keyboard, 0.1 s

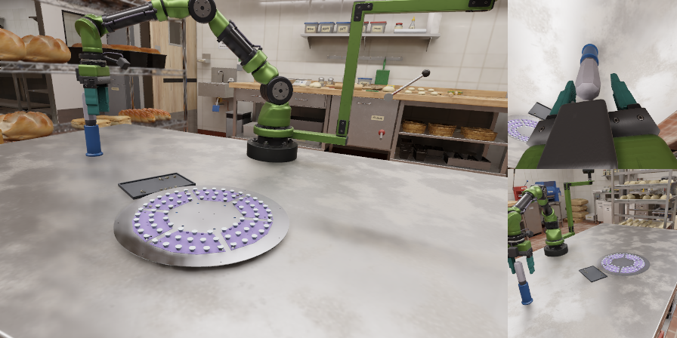R -452 124 898, 0 100 0, -9 0 100, 66. Camera 263, 2 30 95, 100 -5 0

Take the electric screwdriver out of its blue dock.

> a7 f4 e3
